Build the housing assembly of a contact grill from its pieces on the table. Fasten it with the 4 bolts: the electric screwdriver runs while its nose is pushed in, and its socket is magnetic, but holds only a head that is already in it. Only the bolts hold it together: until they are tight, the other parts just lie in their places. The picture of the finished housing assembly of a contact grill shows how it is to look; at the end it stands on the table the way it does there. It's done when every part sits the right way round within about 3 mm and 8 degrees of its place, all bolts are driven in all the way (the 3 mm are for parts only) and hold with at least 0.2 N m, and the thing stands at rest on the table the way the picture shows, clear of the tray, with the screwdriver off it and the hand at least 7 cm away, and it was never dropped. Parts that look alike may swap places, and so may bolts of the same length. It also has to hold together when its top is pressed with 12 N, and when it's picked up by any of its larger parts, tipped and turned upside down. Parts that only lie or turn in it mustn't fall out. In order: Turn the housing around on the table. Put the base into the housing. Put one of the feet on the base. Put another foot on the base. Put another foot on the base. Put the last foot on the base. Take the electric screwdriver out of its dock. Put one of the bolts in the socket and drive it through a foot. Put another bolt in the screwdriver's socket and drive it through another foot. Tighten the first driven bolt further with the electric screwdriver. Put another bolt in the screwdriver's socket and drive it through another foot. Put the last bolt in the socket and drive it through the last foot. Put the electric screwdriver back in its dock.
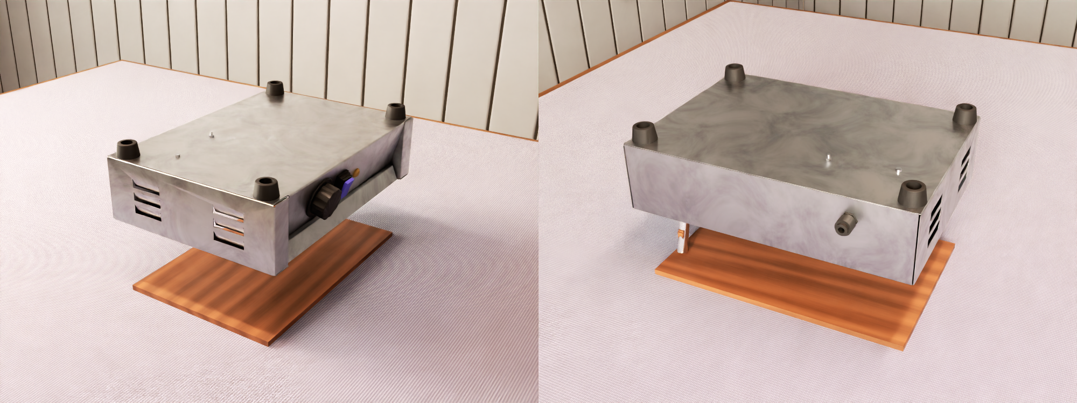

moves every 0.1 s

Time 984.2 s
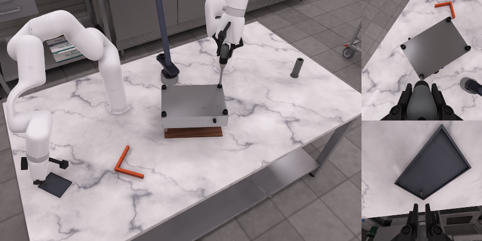C549 R356751389467594489530500405013e378637483 L545677498483594471412499548036e552632622

hold
L499500500
hold
L497499500
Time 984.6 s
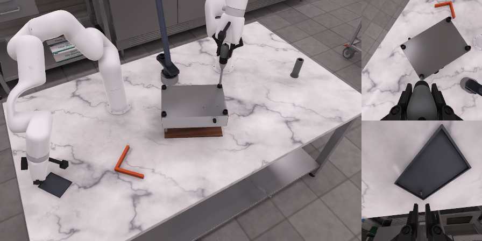C549 R356751389467594489530500405013e378637483 L545677498484594471412500548036e552632622

hold
L500500499
hold
L502499499
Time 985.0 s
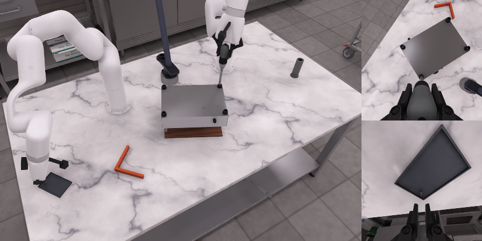C549 R356751389467594489530500405013e378637483 L545677498483594471412498548036e553632622

hold
L501500500
L500500501
L499498502
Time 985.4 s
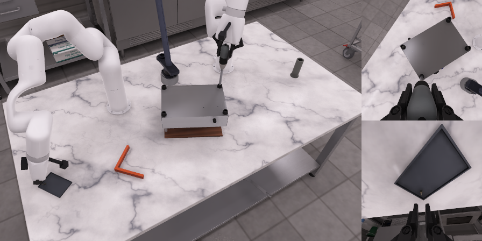C549 R356751389467594489530500405013e378637483 L545677498483594471412499548036e552632622

hold
L499500500
L500501499
hold
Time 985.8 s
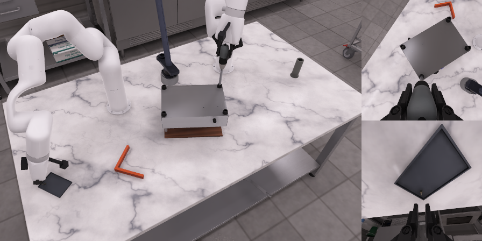C549 R356751389467594489530500405013e378637483 L544677498483594471412499548036e552632622

L501500500500500500500
L500499500
L500499500
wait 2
Le513499500
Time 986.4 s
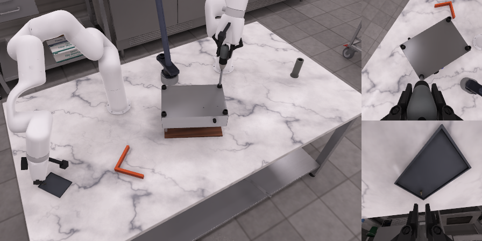C549 R356751389467594489530500405013e378637483 L545677498483594471412499548036e552632622

hold
hold
hold
hold
L501500500
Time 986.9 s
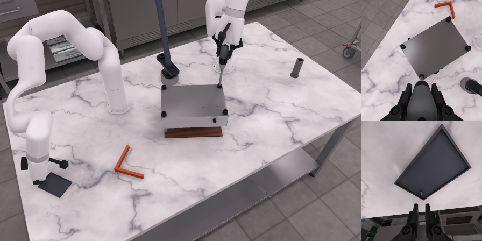C549 R356751389467594489530500405013e378637483 L545678498483594471412499548036e556632622

L501501500
L501501501
L500500501
L499500500
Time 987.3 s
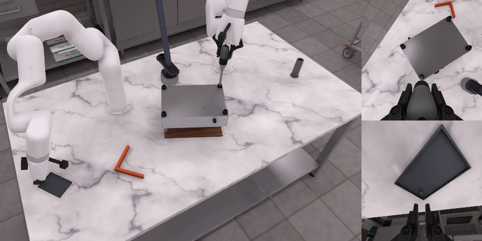C549 R356751389467594489530500405013e378637483 L545678498483594471412499548036e556632623

L499501500
hold
L500499500
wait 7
L501502501
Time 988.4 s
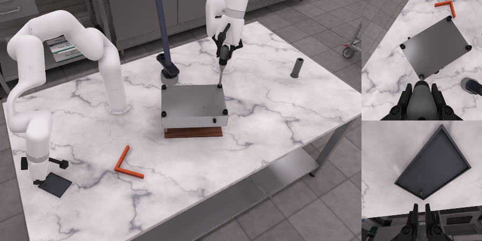C549 R356751389467594489530500405013e378637483 L545678498483594471412499548036e556632623

L501505501
L500508502
L500509502
hold
